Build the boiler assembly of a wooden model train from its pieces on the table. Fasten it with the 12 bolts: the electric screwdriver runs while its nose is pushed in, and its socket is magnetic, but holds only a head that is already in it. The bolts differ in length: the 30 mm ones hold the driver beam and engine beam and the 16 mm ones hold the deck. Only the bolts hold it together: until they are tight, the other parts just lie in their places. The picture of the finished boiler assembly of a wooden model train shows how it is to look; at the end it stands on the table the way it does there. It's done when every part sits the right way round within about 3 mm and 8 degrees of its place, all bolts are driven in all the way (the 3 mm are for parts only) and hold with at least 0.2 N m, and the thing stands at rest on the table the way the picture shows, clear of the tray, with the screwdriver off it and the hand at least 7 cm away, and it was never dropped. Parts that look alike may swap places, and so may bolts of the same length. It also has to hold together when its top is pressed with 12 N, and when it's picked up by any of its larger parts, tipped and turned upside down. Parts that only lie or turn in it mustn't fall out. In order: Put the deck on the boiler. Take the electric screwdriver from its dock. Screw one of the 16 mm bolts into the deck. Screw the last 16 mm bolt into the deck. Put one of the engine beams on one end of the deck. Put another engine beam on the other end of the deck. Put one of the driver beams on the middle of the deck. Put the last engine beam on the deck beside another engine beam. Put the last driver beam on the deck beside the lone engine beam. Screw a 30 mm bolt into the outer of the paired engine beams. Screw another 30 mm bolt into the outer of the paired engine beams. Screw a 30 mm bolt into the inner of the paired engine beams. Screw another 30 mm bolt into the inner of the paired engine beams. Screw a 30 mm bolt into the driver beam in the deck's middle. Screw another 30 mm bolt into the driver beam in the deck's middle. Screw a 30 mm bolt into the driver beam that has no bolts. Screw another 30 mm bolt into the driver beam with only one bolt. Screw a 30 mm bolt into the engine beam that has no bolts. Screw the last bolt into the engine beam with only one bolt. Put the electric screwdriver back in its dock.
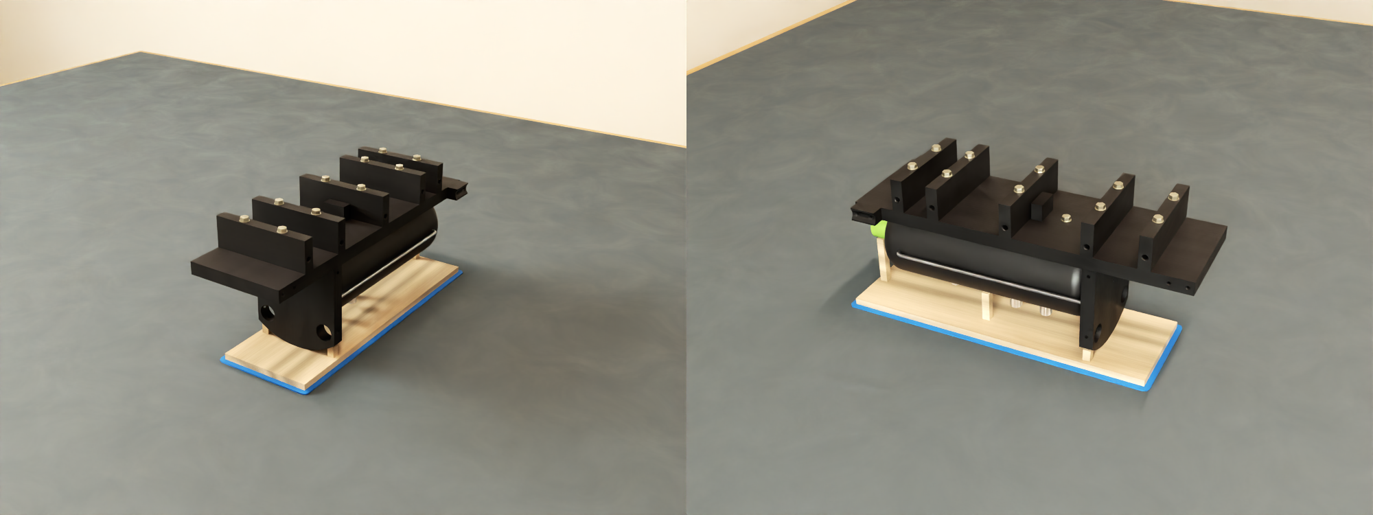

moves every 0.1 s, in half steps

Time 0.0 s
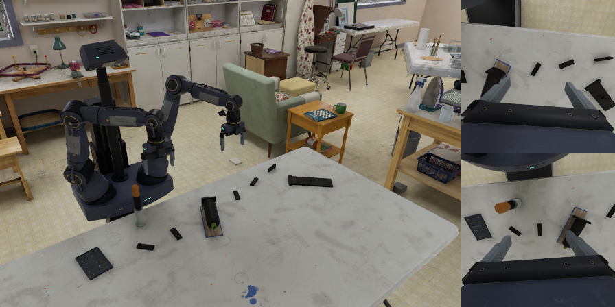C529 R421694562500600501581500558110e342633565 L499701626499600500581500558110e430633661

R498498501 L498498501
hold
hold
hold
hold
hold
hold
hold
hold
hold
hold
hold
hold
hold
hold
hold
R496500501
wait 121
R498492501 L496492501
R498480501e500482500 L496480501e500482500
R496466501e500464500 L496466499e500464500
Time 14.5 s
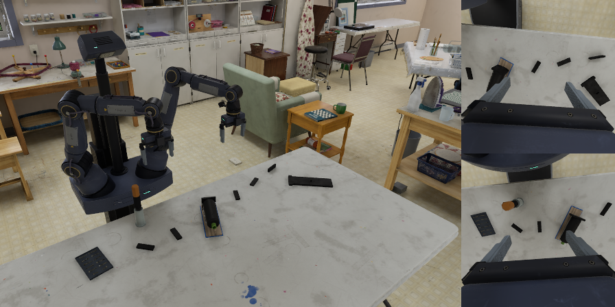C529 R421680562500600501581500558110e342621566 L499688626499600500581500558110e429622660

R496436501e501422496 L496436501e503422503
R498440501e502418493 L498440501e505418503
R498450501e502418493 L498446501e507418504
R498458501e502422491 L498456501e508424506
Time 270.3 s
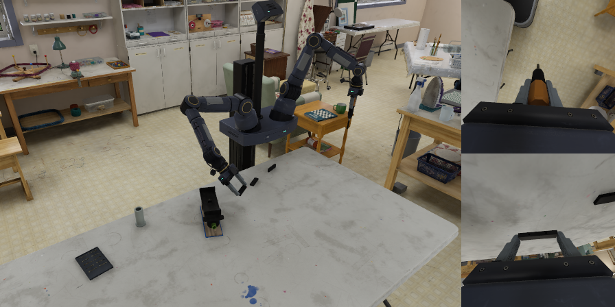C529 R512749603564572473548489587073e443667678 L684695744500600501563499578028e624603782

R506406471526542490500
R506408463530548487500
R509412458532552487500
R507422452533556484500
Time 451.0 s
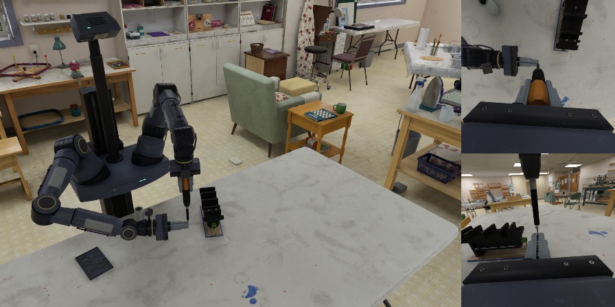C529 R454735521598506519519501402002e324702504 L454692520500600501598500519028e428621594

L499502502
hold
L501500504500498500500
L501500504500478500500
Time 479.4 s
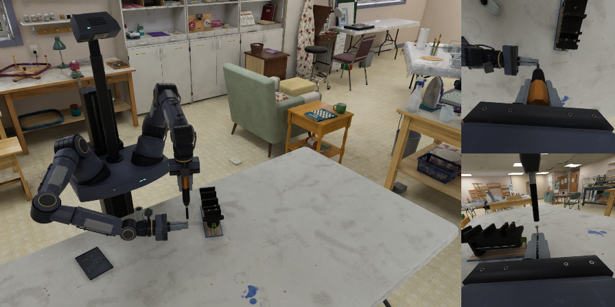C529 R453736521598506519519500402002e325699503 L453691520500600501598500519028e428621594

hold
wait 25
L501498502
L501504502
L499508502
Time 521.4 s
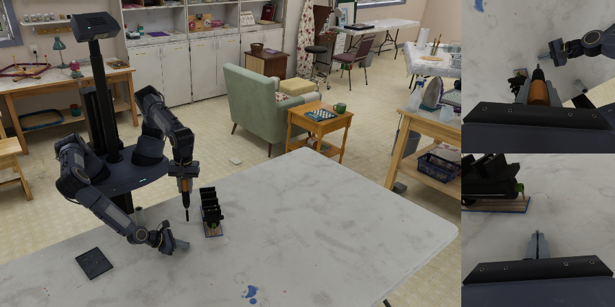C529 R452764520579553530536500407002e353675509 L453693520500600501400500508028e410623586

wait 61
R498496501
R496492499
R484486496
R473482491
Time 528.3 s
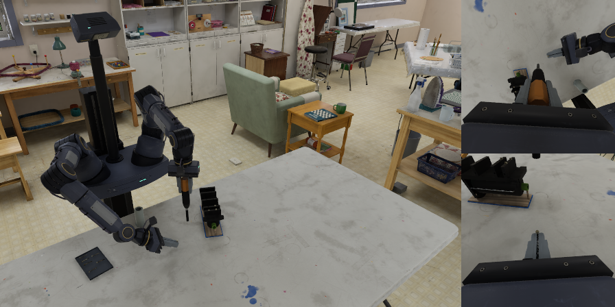C529 R440757516579554531541491409002e343667506 L453693520500600501400500508028e410623586

R460478491459468495500
R460484491450462491500
R456486492447456490500
R454488490447454490500
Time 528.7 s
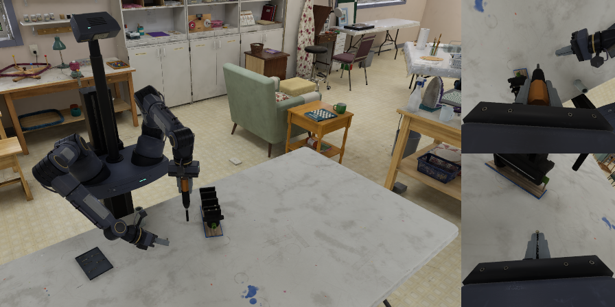C529 R431753513573561532563458435002e338660507 L453693520500600501400500508028e410623586

R451490489449454489500
R449492488449452489500
R448494486451452489500
R449496488454452490500
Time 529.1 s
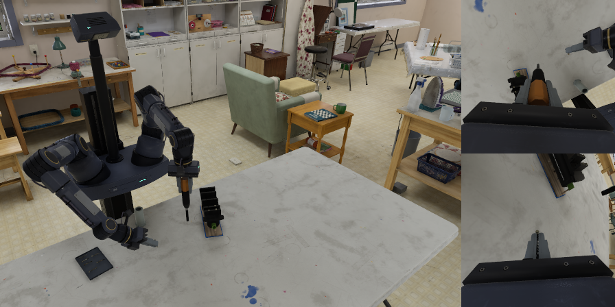C529 R420752510567567533574435482002e331655507 L453693520500600501400500508028e410623586

R447498488454452490500
R444500487454450490500
R444500485455448488500
R444498485457446489500
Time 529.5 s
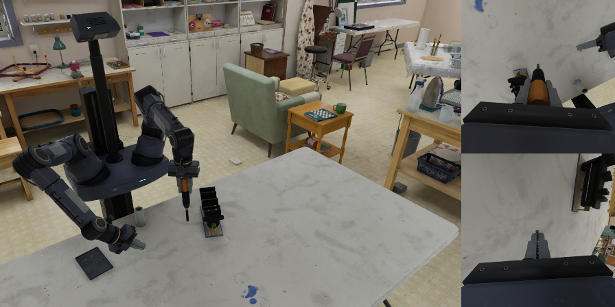C529 R409752507561572533567431527002e323652507 L453693520500600501400500508028e410623586

R442498485457446489500
R440498488457444489500
R444500487459446489500
R446502486461446488500
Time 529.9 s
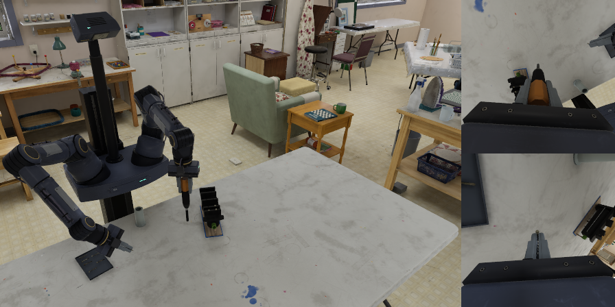C529 R395752502553578533535444575002e315650508 L453693520500600501400500508028e410623586

R446504486464444490500
R448504486466444489500
R448504486464440490500
R448504486464440490500
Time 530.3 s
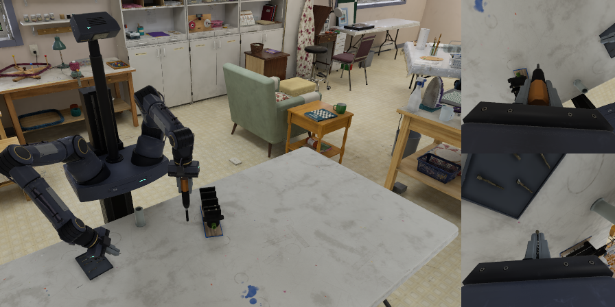C529 R384754499547582533498463593002e308651508 L453693520500600501400500508028e410623586

R451508487468440488500
R453512488468436488500
R462516490470440490500
R469518494474444491500
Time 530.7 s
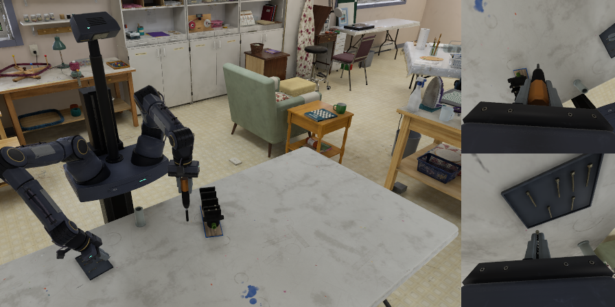C529 R374756496539586532453488588002e302653508 L453693520500600501400500508028e410623586

R478524496479456493500
R487528499486472496500
R494526502493484498500
R499520502498494499500
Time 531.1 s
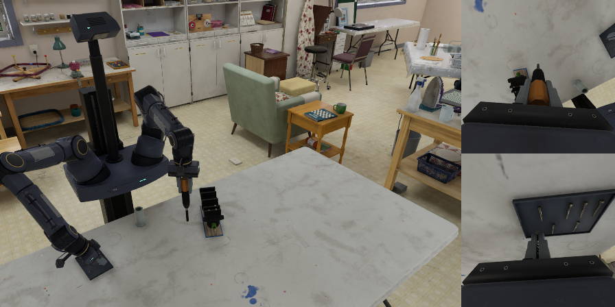C529 R371763495534588532432500574002e301658507 L453693520500600501400500508028e410623586

R499514502
R499508502
R501504502
R501502502
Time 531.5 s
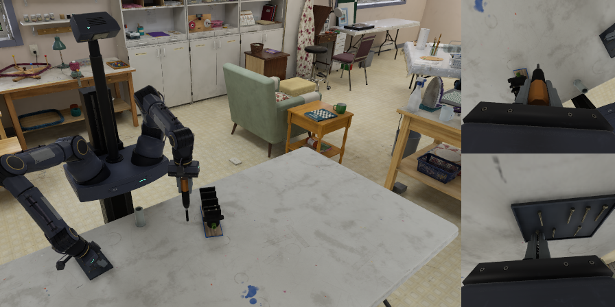C529 R371765495535588532432500574002e301660506 L453693520500600501400500508028e410623586

hold
R499500504
hold
hold
R501498502
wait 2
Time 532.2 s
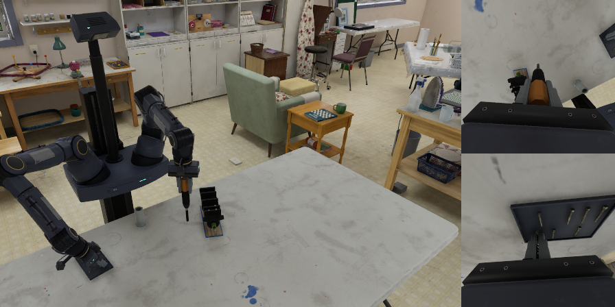C529 R371765495535588532432500574002e301660506 L453693520500600501400500508028e410623586

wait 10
R501498502500500500514
R501498502500500500507
hold
hold
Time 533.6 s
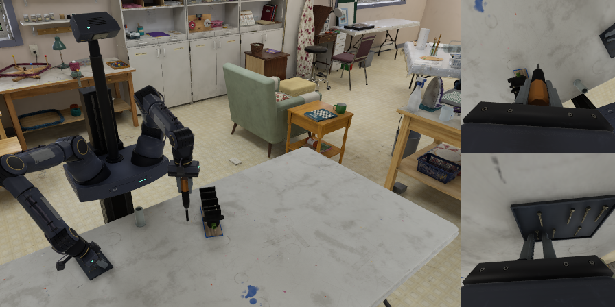C529 R371765495535588532432500574010e301660506 L453693520500600501400500508028e410623586

hold
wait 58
R501496504
R501492504
R501488502496500501500
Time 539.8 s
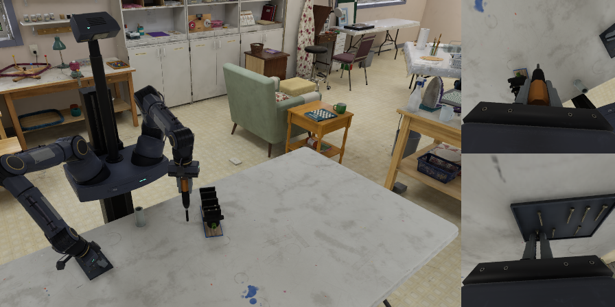C529 R371765495535588532432500574007e301660507 L453693520500600501400500508028e410623586

R501484502493500506500
R501482504489500512500
R502486506485500519500
R504488505478500525500
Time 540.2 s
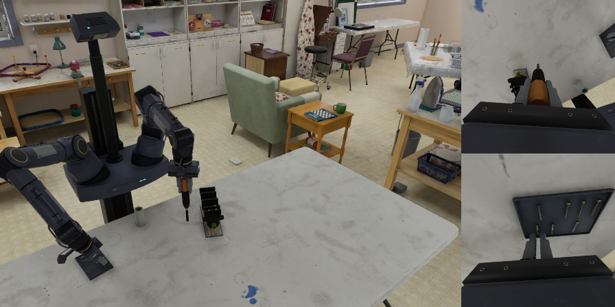C529 R371762496527593525432500574007e306652508 L453693520500600501400500508028e410623586

R504490507475500528500
R504492507475500528500
R504494505476500526500
R505494503481500520500
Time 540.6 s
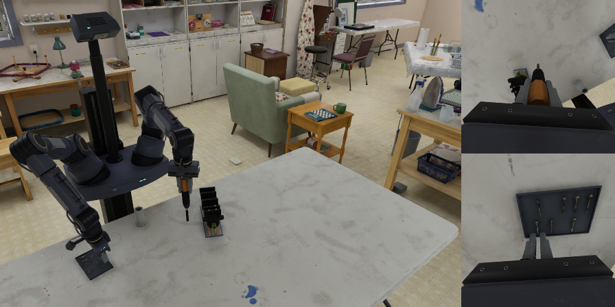C529 R372761496510599509432500574007e324640513 L453693520500600501400500508028e410623586

R502494501487500514500
R501496502492500509500
hold
hold
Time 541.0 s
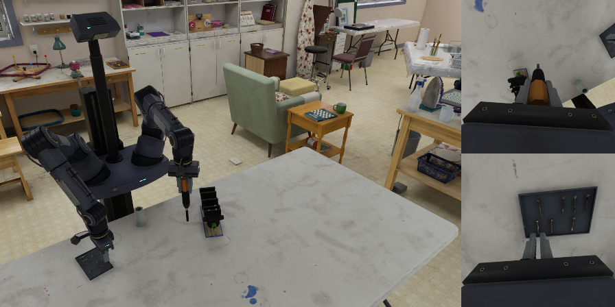C529 R372760497500600500432500574007e330637515 L453693520500600501400500508028e410623586

hold
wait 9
R499500502
R498506501
R496512501
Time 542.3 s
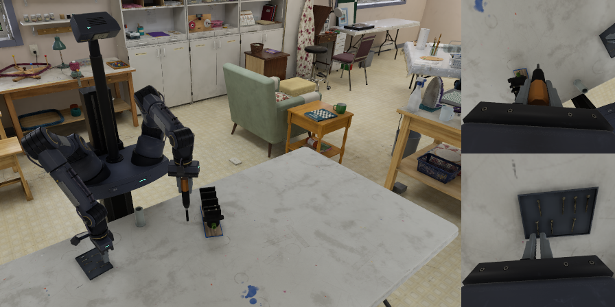C529 R372761496500600500432500574007e331638515 L453693520500600501400500508028e410623586

R496516501
R498518501
R498514501
R499510502
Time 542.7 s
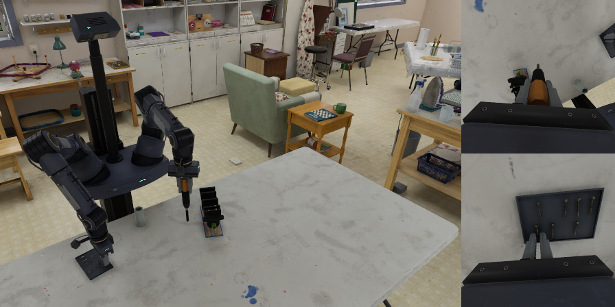C529 R371765496500600500432500574007e332640514 L453693520500600501400500508028e410623586

R501506502
R501504502
R501502502
R501502502
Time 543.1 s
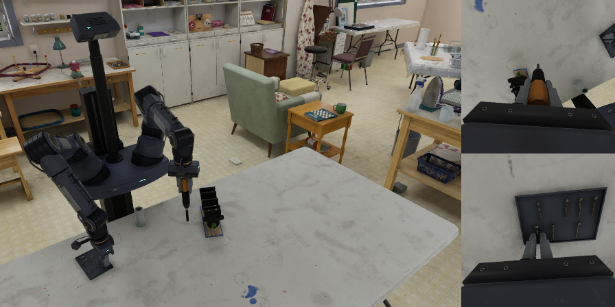C529 R372766496500600500432500574007e332641513 L453693520500600501400500508028e410623586

R501502502
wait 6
R499500504500500500493
hold
hold
hold
